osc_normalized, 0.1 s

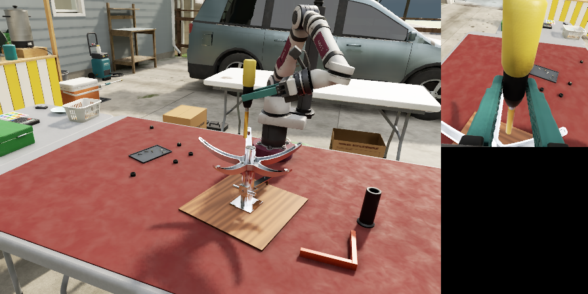R 380 -16 337, 5 -94 -34, -100 -5 0, 29. Camera 1217 218 557, -86 -32 -40, -36 93 3

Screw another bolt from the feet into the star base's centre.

[-0.074, -0.100, -0.034, -0.004, -0.005, -0.053, 1.00]
